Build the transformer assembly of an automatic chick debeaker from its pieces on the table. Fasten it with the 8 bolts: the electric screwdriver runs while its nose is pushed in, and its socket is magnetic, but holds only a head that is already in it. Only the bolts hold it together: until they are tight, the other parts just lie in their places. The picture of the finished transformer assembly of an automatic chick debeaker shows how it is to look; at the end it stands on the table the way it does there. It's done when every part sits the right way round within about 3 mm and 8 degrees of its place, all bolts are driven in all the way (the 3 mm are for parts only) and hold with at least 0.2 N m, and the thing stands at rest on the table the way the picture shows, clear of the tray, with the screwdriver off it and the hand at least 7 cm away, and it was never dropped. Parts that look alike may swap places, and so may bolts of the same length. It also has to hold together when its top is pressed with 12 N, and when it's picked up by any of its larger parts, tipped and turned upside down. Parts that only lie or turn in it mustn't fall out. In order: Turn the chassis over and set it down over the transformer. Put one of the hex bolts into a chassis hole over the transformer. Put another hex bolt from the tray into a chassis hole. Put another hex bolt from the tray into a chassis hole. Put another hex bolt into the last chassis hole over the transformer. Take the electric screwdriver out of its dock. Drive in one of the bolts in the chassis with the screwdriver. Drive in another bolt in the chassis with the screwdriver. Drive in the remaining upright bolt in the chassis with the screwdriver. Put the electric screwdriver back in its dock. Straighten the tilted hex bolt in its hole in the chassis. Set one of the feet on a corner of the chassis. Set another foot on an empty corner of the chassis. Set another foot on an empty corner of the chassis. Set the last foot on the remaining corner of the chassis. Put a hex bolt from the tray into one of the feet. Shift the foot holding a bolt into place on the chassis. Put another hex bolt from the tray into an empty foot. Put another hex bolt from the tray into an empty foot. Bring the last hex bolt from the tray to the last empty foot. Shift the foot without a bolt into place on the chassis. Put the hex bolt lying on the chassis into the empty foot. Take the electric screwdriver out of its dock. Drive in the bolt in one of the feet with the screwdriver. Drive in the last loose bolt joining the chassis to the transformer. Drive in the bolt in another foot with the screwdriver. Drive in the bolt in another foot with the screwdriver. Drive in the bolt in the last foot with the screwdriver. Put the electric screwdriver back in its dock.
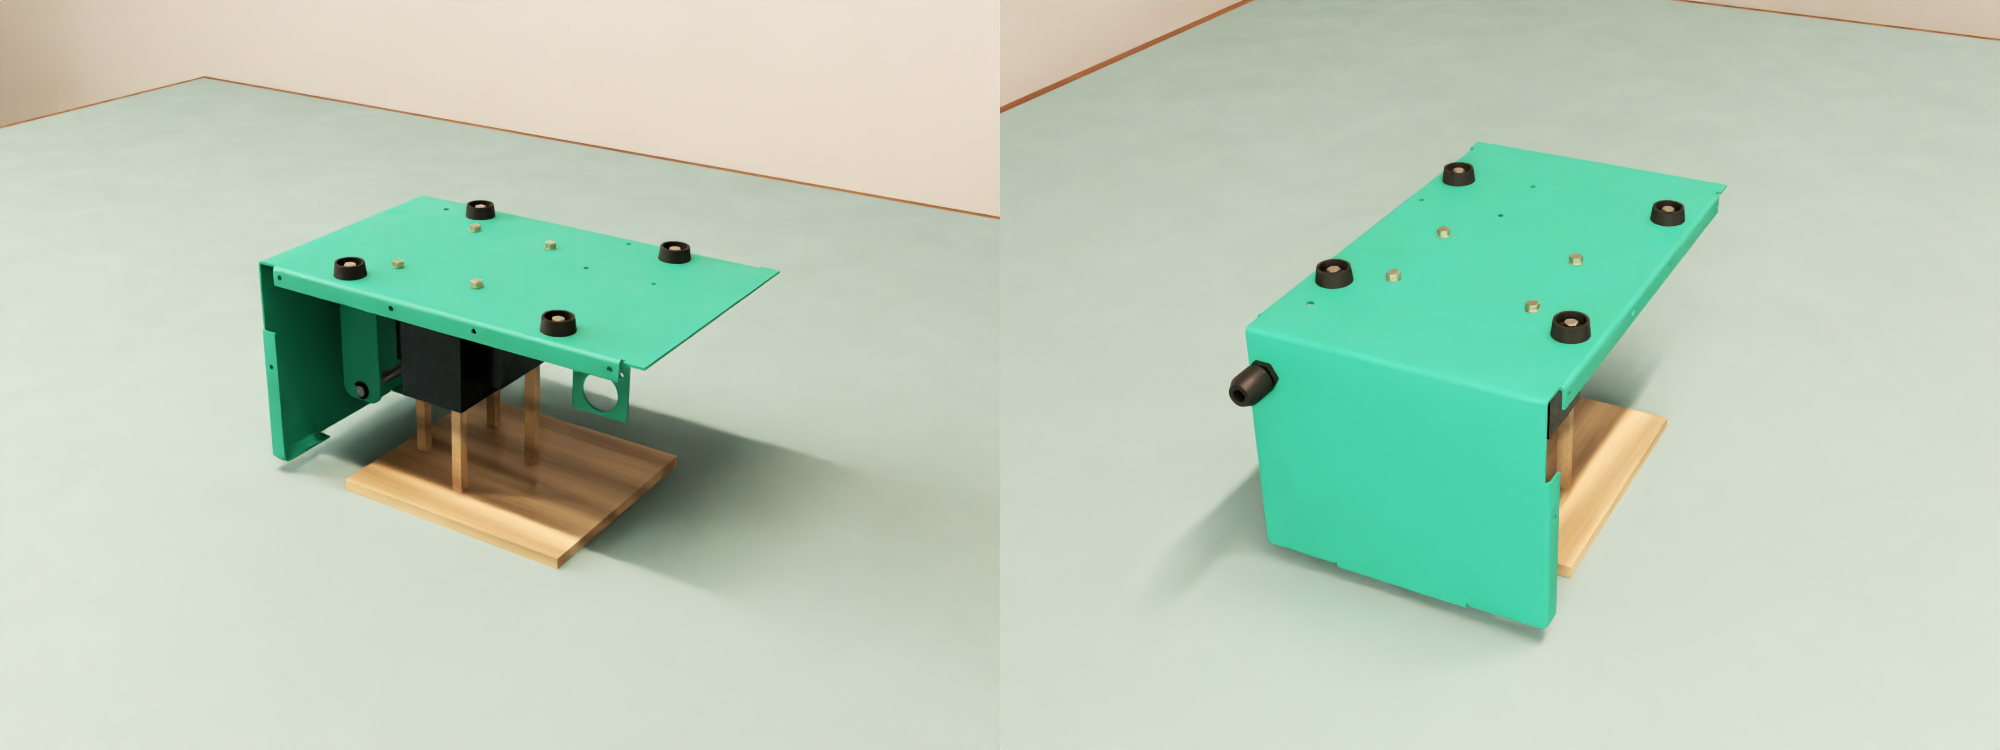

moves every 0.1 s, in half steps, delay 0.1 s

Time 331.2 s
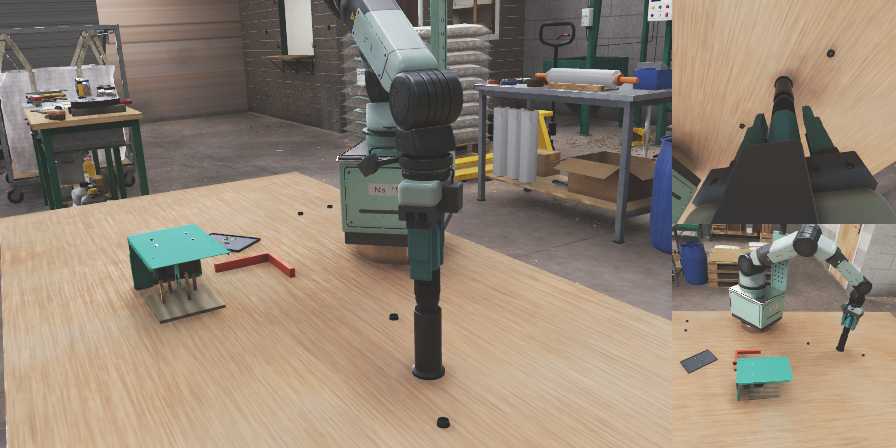C517 R528580456500600500461500408051e506479522

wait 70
R500494500
R500484500
R500466500
R500444500
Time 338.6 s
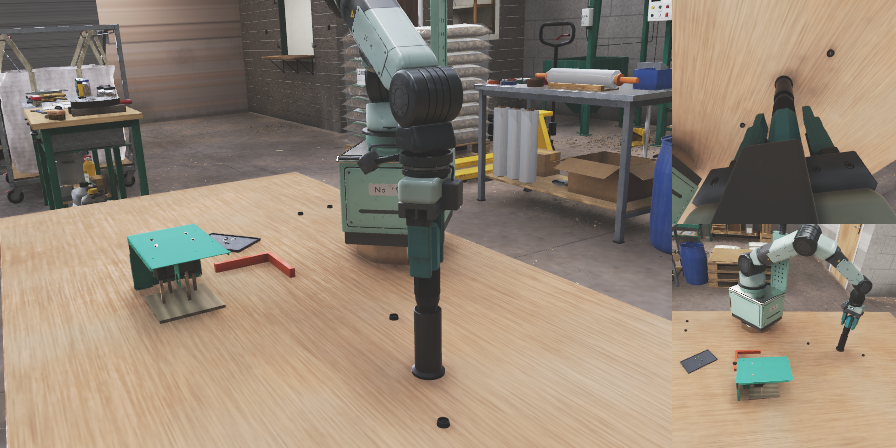C517 R528578456500600501461500408052e506477523

R500430500
R500426500
R496430507
R490436520499500497500
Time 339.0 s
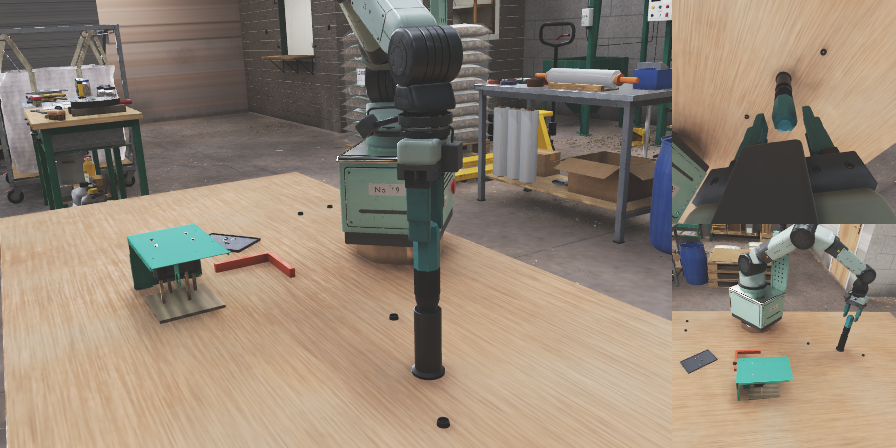C517 R528565456500600500461500408052e507472527

R476450542500500493500
R461464565502498489500
R445474579502494489470
R437482581502490489500
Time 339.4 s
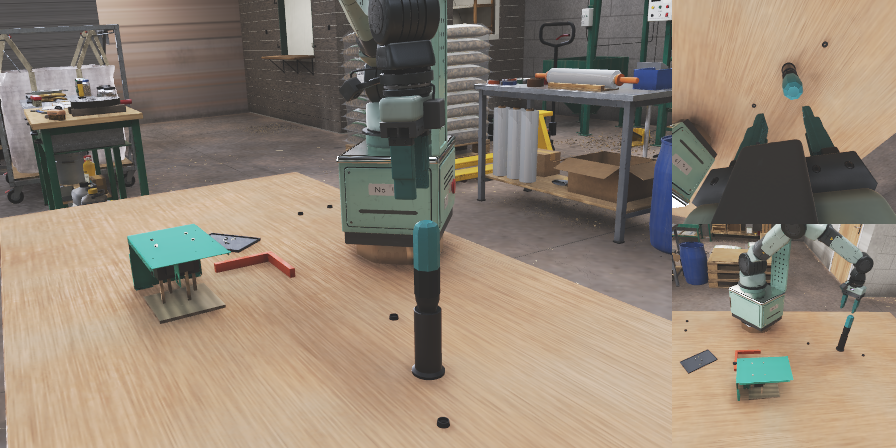C517 R523553465504600500462502408052e502462537

R430492577504484490500
R423504570503480492500
R416516558502474497500
R408526548503468499500
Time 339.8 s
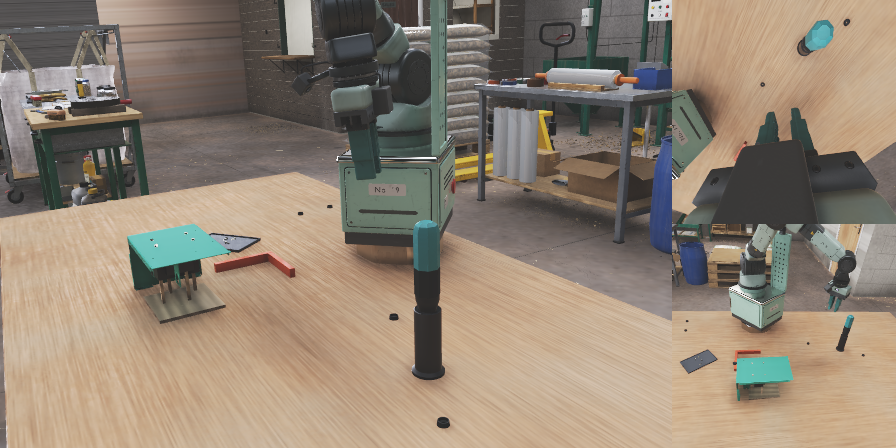C517 R508551481511599502472505404022e491456552

R408532541503464499500
R406532537501462498500
R405530535500462500500
R405528535501464503500
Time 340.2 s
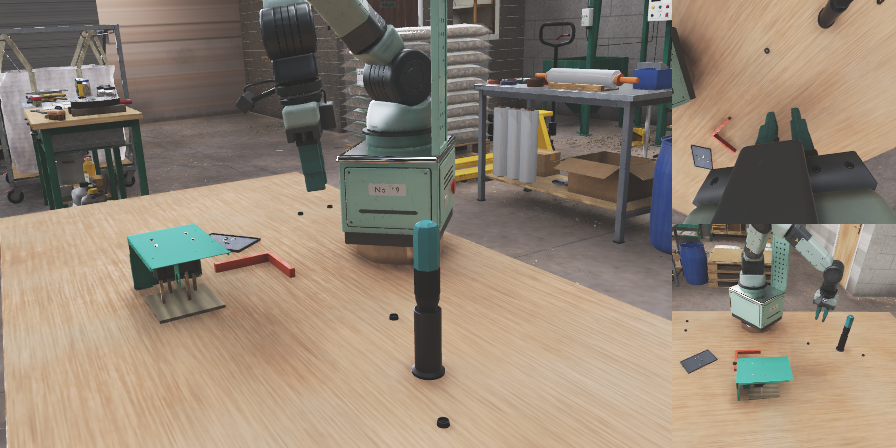C517 R488558491511599506499506400022e479460559

R407526536501464503500
R404526536501462503500
R404522536499462502500
R403520538499464502500
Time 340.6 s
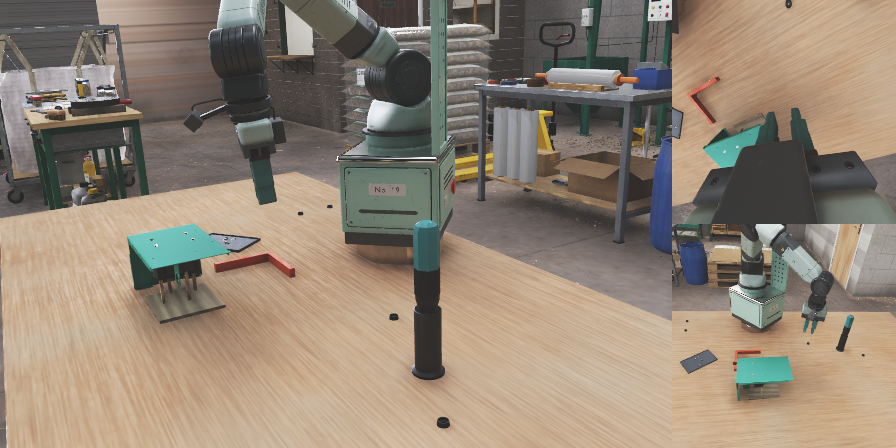C517 R467564499508599509527507404022e470466565

R401518537501466503500
R401514537501466503500
R403510538499468502500
R402508540498470503500
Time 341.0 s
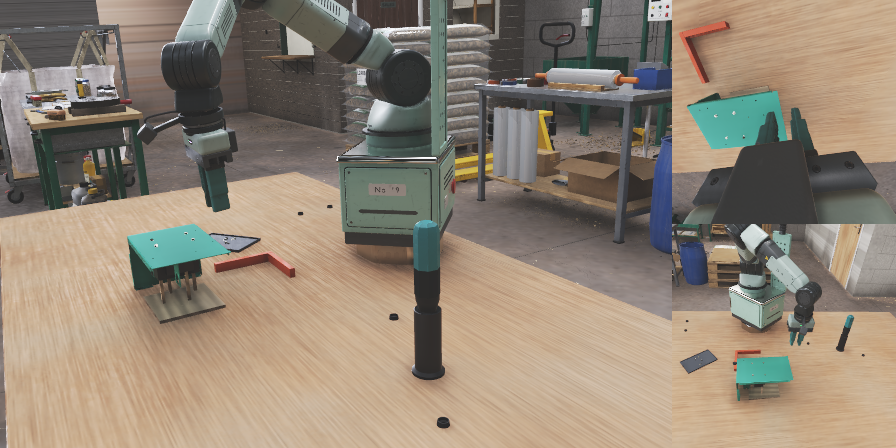C517 R443568508504599511554507416022e460474573

R400510539495470504500
R402516540495470504500
R415530537490470505500
R431552530484472507500
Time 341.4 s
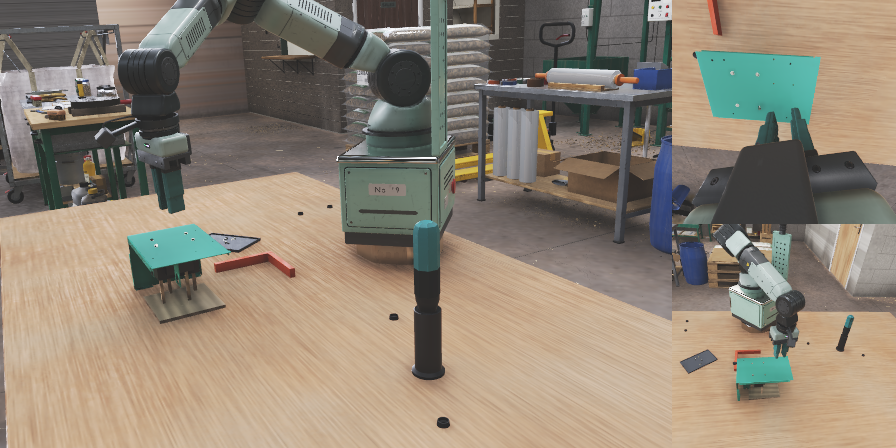C517 R421571517500600507571505430022e453480581

R453562522482476505500
R473556513485484505500
R487544506489490503500
R496532502
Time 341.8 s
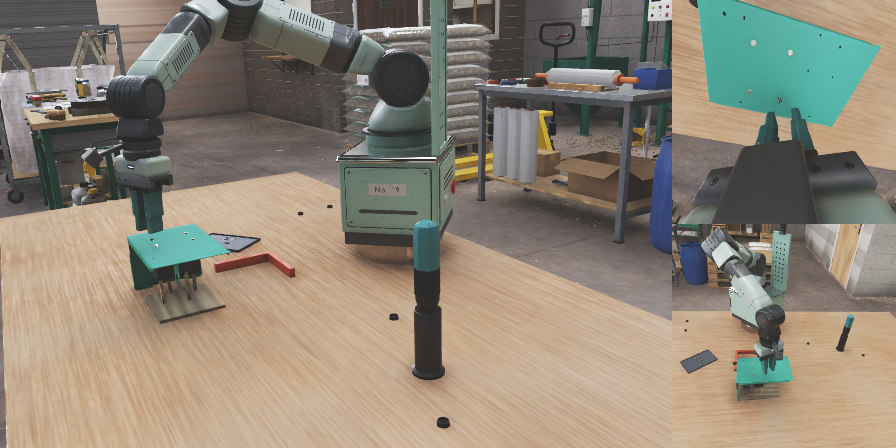C517 R413582521497600496581501441022e449486587

R500520500
R501508498
hold
hold
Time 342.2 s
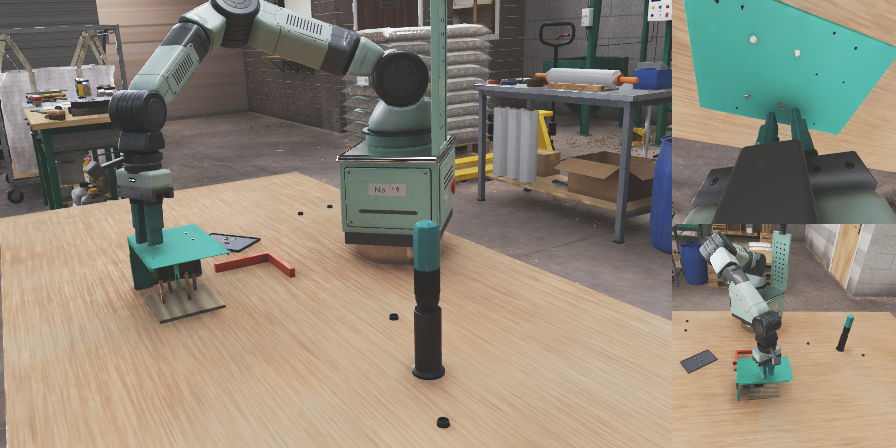C517 R412586521496600494582500443022e448489588

hold
Re507486488
hold
hold
hold
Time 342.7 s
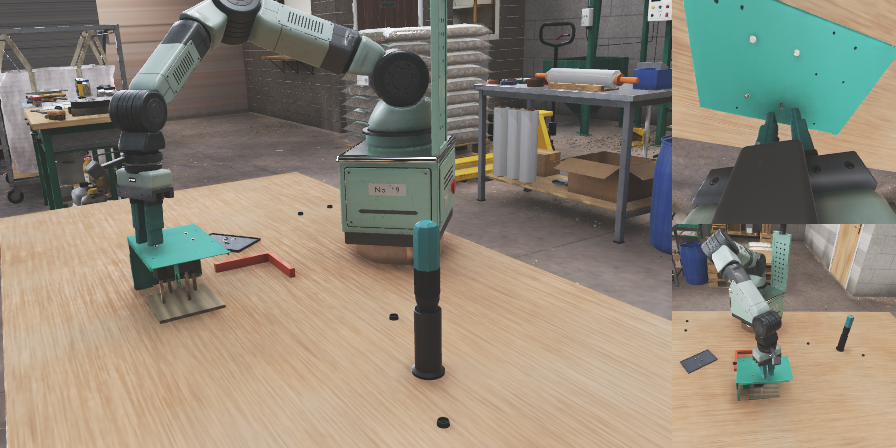C517 R412586521496600494582500443022e449487586

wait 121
R500500500500500500496
R499502502
R499506502
R499510502500500500496
R500510500
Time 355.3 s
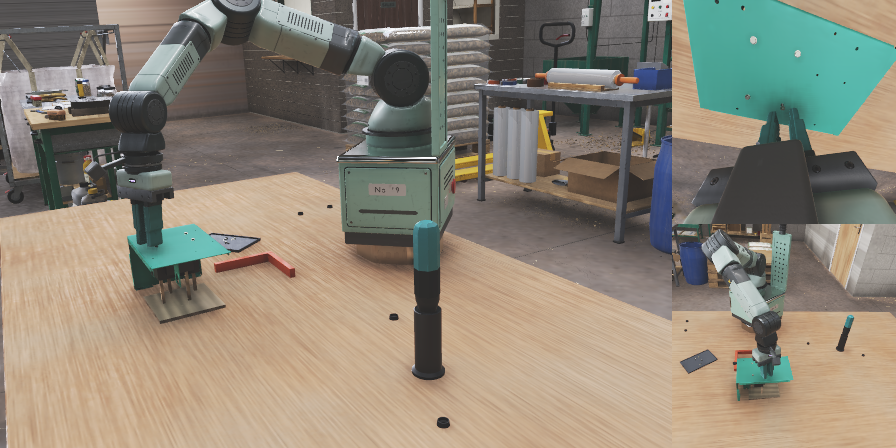C517 R412587521496600494582500443018e449488586

R500508500
R500506500500500500497
R500502500500500500497
R500500500500500500497
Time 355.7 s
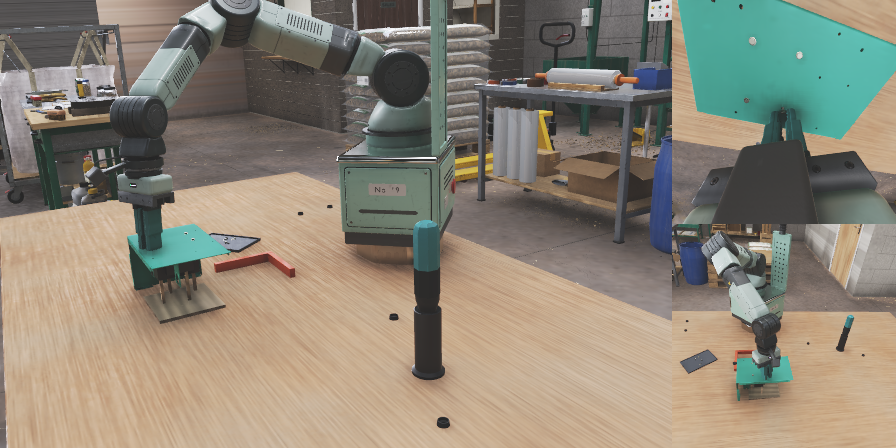C517 R412589521496600494582500443011e448489586

hold
R500500500500500500497
hold
hold
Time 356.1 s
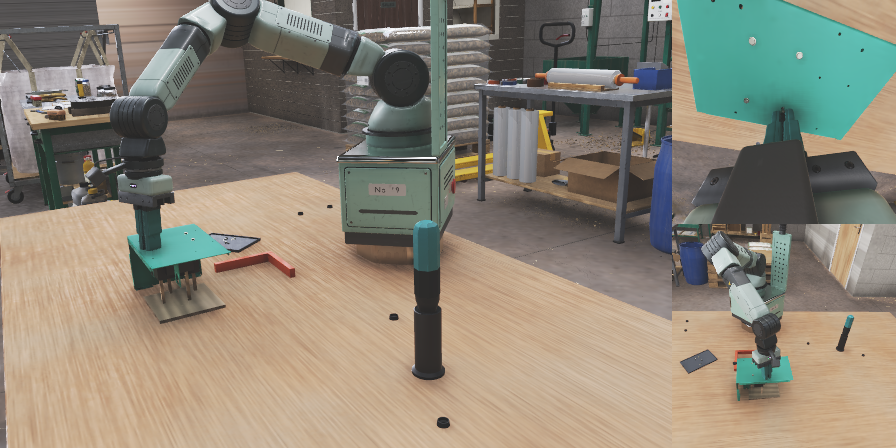C517 R412589521496600494582500443006e448489586

R500500500500500500506
hold
hold
hold
hold
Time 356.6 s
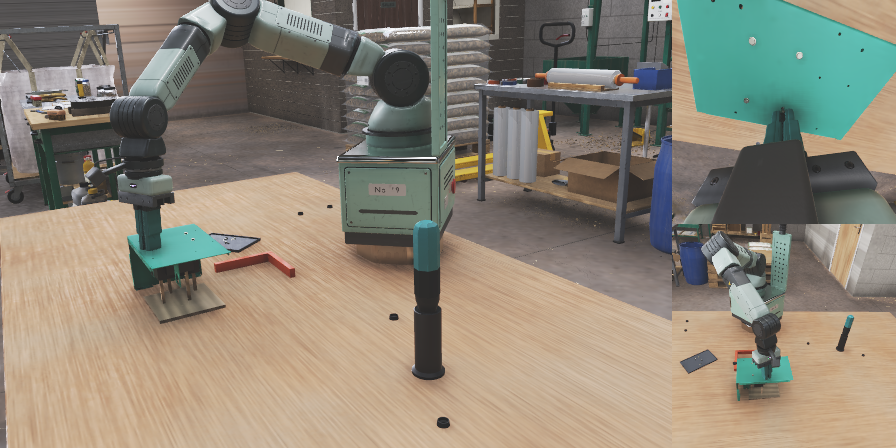C517 R412589521496600494582500443006e448489586

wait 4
Re504492493
hold
hold
R500500500
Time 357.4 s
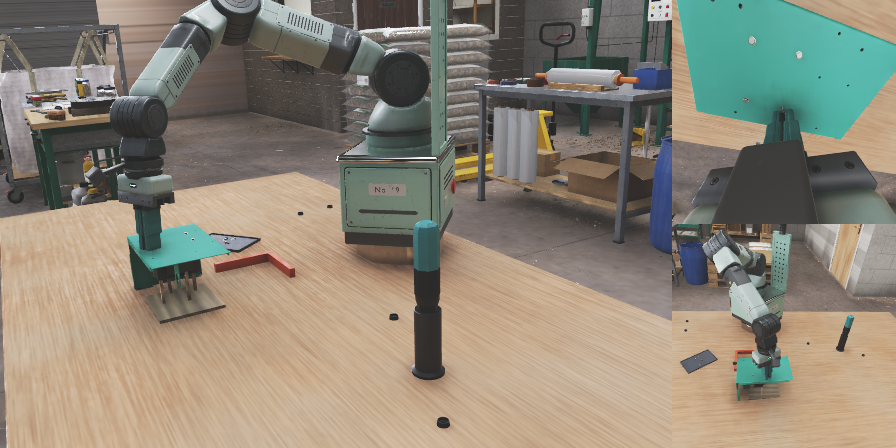C517 R412589521496600494582500443006e449488585

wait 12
R500500500497500501500
R500498500496500502500
R498496499492500505500
R498496499490500505500
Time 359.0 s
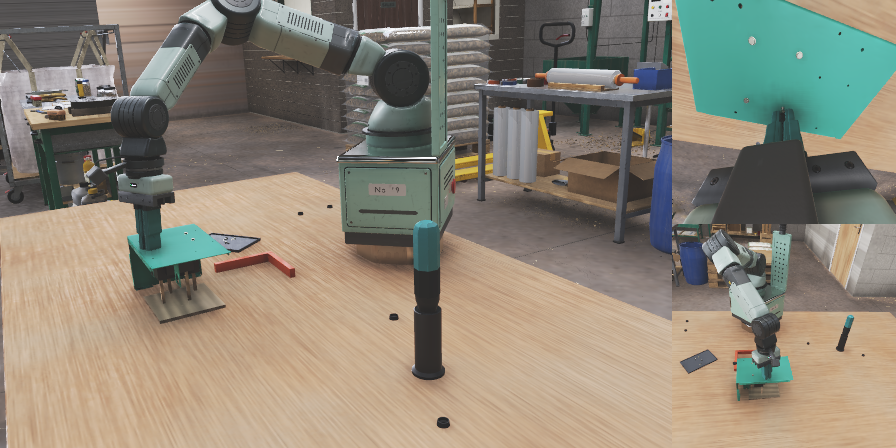C517 R412589521495600492582499443006e449487587

R498494499489500507500
R499494497489500507500
R499494497489500507500
R499494497491500506500
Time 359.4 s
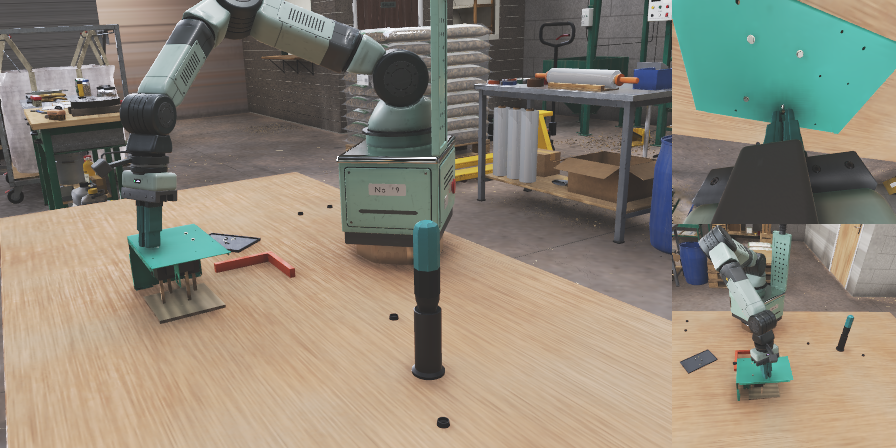C517 R412588521491598484582499443006e450484590

R499492497492500505500
R499492497
R500492500
R500490500
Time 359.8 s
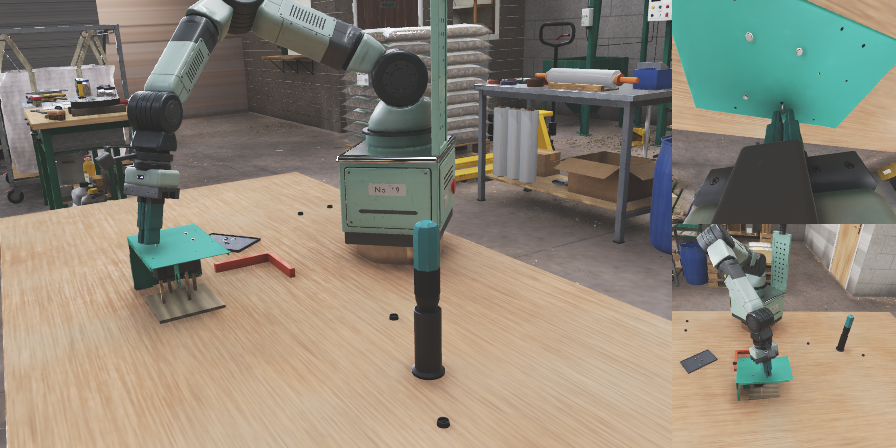C517 R412586520487597479582498443006e451482592

R499492502
R500496500
R500498500
hold
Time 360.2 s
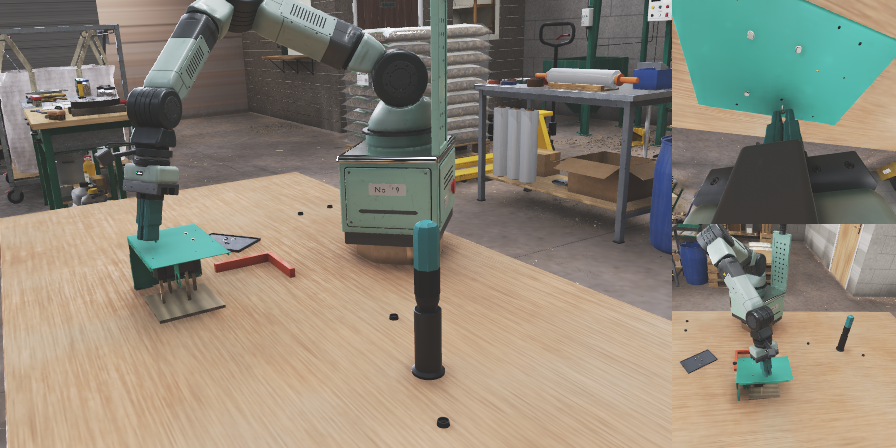C517 R411584521487597479582498443006e451481592

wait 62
R500494500
R500486500500502500500
R500484500499512502500
R500488500496524502500
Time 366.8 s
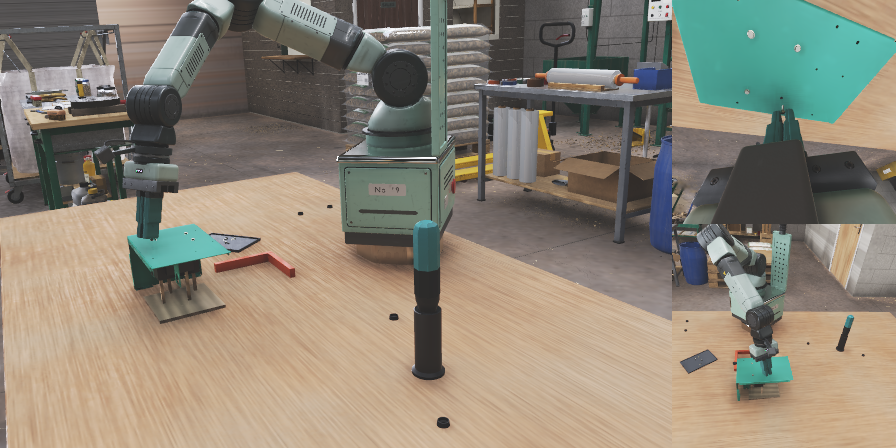C517 R411583521487597479582498442006e452481592

R500494500496532502500
R497498501498536503500
R499500502497536505500
R498500503497534505500
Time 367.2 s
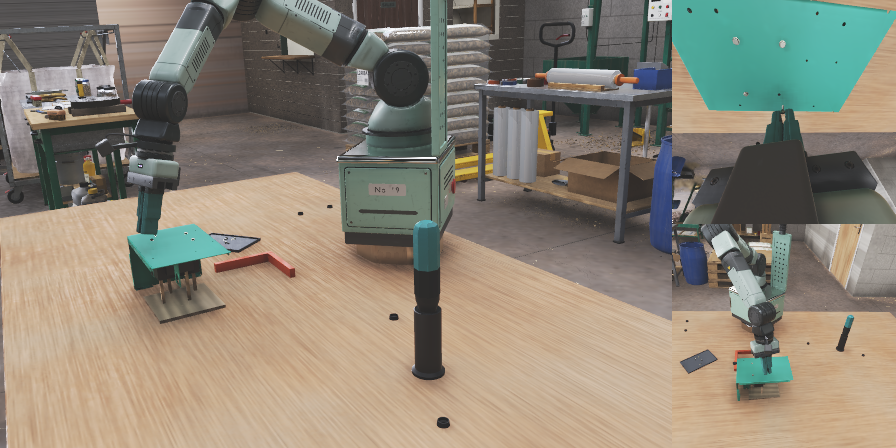C517 R411581521481596481567498426006e455475588

R498500503497534505500
R499502502498536503500
R498500503498536506500
R500500504498536506500
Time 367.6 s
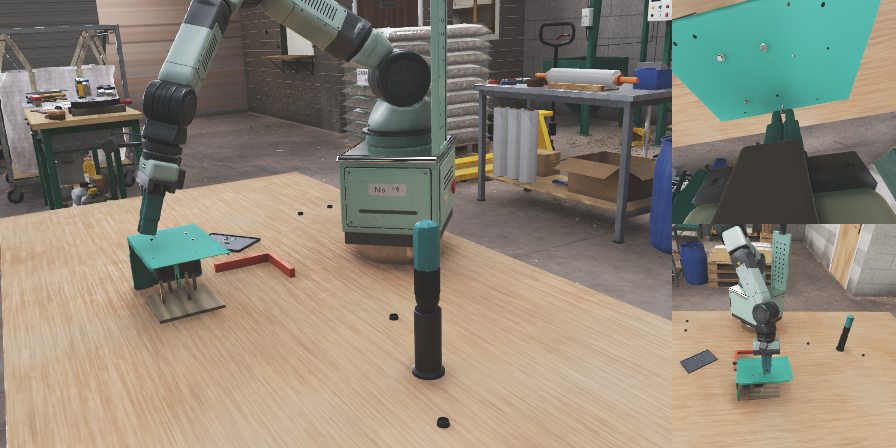C517 R411582521473595485545498411006e460470580

R501498503500536504500
R498500503500534504500
R498500503500536507500
R500500504501536506500
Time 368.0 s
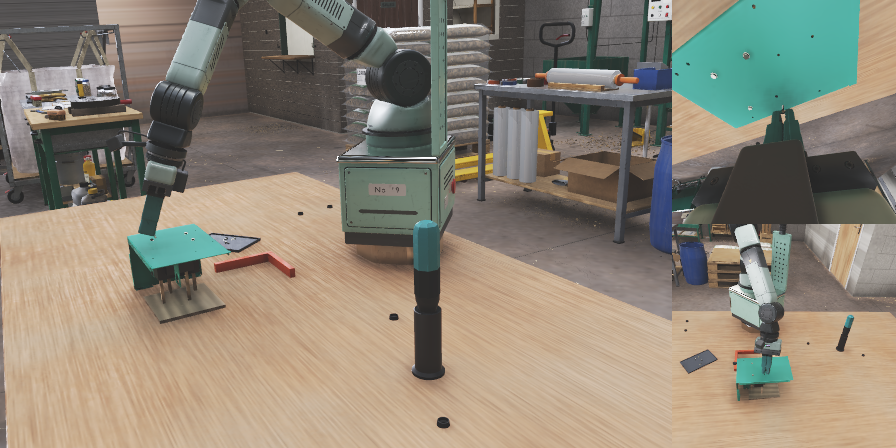C517 R411582522466594492519499402006e465468571

R501500503501536506500
R500500504501536506500
R501500506501534506500
R501500506501534506500
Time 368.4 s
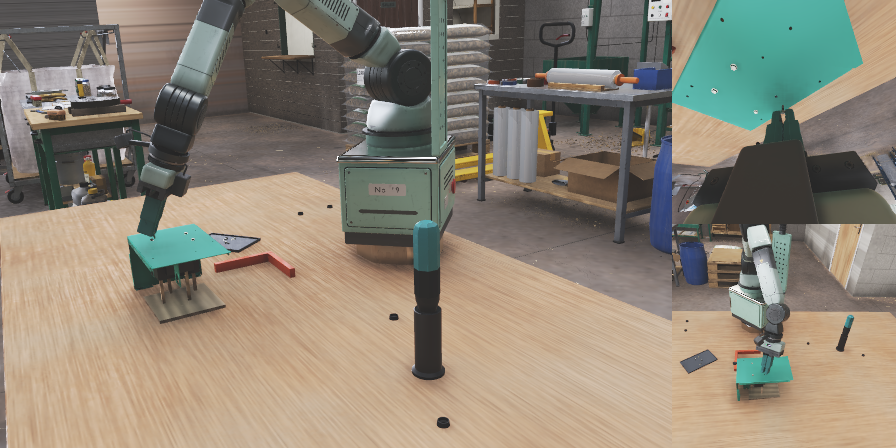C517 R410582523461592504489500401006e470467562

R502498504501536506500
R502498504501536506500
R501500506502536504500
R500500504502536504500
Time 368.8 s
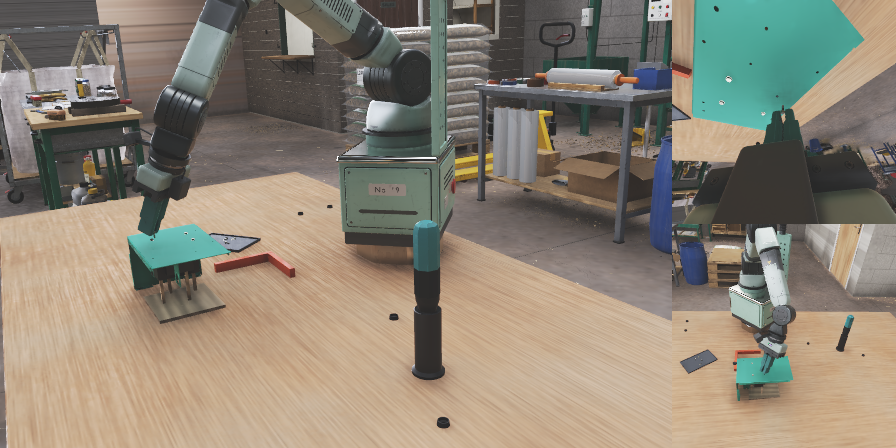C517 R411581524460590516462499407006e472469556

R501498506504534505500
R504498505504534505500
R504498505504536505500
R503498507504536505500
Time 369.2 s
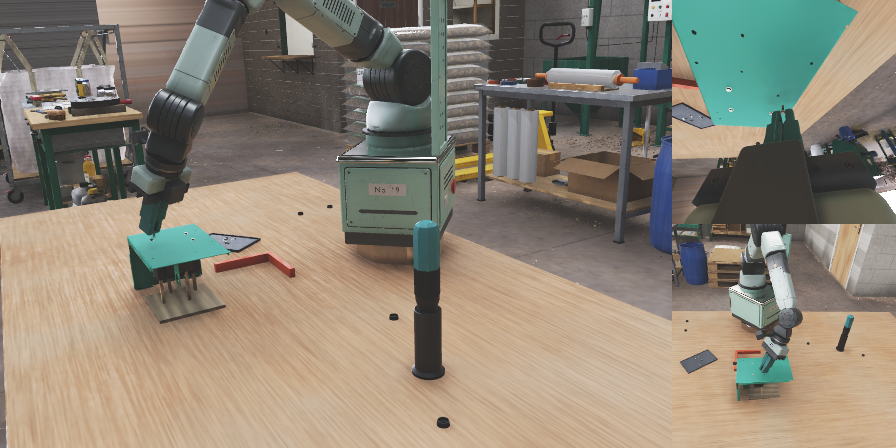C517 R411581525462588527442500419006e472471552

R504498505505534503500
R502498504505536503500
R502500504503536502500
R505498503503534502500
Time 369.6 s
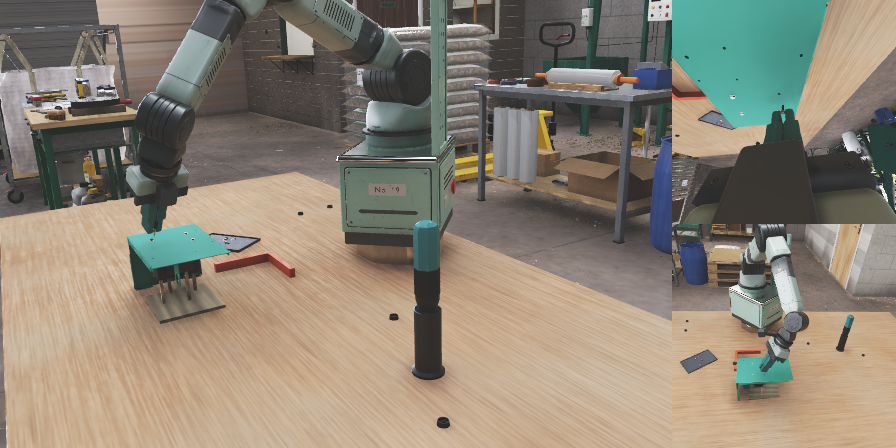C517 R412581526469586540422500438006e472476548

R507498504505534503500
R507500504505536503500
R504508505504530500500
R503516502504522500500
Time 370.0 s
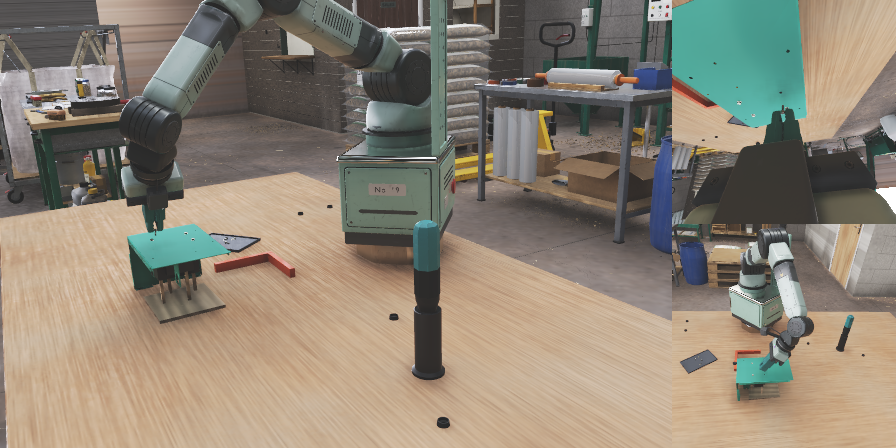C517 R413580527479584549408500461006e471481545

R502522501502512501500
R500522500
R499516502500502500500
hold
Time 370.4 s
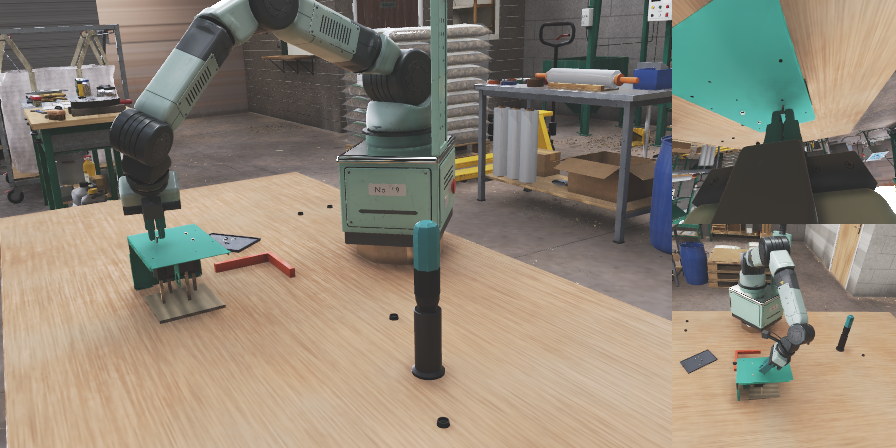C517 R414584528484583553404500471006e469486543

hold
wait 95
R500500500501500498500
R501500498503500495500
R501502498504500490500
